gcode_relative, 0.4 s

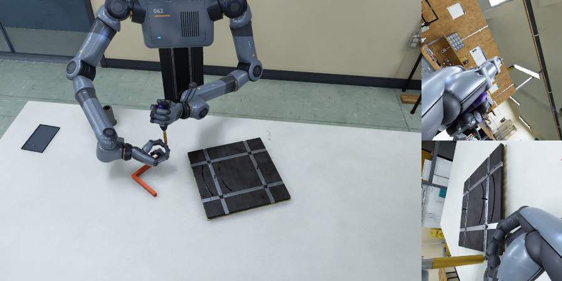R 491 -62 93, -59 80 6, 64 51 -57, 0, tips 17 40 107, 24 51 109, 6 44 68, -13 41 60. L 481 -117 284, -5 -96 28, -97 -2 -23, 0, tips 69 -94 79, 25 -46 84, 6 -35 71, -13 -36 71. Base. Camera 1411 43 1087, -69 5 -73, 7 100 0

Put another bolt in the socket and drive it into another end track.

T2 G91 G1 X0.8 Y0.5 Z-2.4
